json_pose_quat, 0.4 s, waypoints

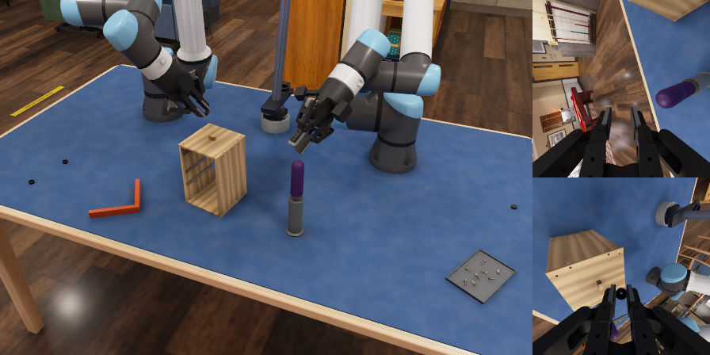R 425 -49 276, -43 38 -82, -82 22 54, 15. L 499 248 289, 73 -36 -59, -52 27 -81, 27. Camera 1363 506 845, -75 -30 -59, -37 93 0
{"right": {"position": [0.425, -0.049, 0.276], "rotation": [0.070, 0.552, -0.777, -0.296], "gripper": 0.015}, "left": {"position": [0.499, 0.248, 0.289], "rotation": [0.241, -0.467, 0.759, -0.384], "gripper": 0.027}}

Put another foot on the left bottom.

{"right": {"position": [0.399, -0.050, 0.271], "rotation": [0.116, 0.547, -0.824, -0.090], "gripper": 0.000}, "left": {"position": [0.492, 0.393, 0.273], "rotation": [0.292, -0.398, 0.837, -0.236]}}
